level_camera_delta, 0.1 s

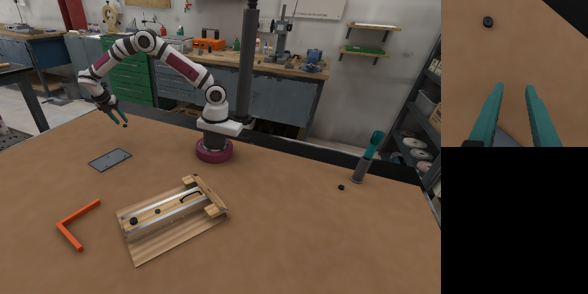R -443 494 943, 20 90 38, 97 -24 5, 31. Camera 599, 2 55 83, 100 -4 0

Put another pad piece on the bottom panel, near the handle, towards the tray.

R481503550493471510500
